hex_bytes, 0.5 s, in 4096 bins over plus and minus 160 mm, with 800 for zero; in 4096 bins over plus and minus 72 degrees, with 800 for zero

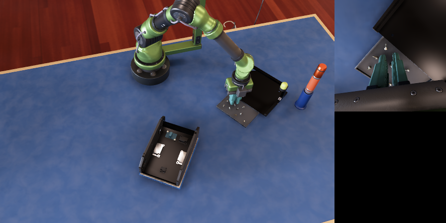R 275 1066 800, 0 100 0, 98 0 18, 13. Camera 1086, 0 82 57, 100 0 0

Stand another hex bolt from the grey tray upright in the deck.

7FA80181E800800800EA4
